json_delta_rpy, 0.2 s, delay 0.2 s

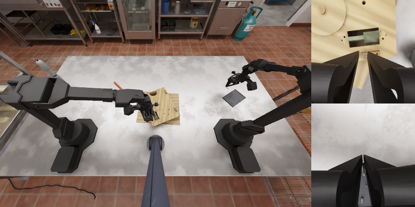R 397 -524 819, 7 19 -98, 36 -92 -15, 2. L 165 28 846, 6 -20 -98, -98 -22 -2, 12. Head 0 60. Camera -93 0 1412, 50 0 -87, 0 -100 0

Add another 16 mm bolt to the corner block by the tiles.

{"right": {"position": {"x": 14.3, "y": 37.3, "z": 3.7}, "rotation": {"roll": 4.7, "pitch": 1.6, "yaw": -5.1}, "grip": 0.00}, "left": {"position": {"x": 33.9, "y": -5.7, "z": 20.3}, "rotation": {"roll": -1.9, "pitch": -3.6, "yaw": 1.1}, "grip": 0.23}}
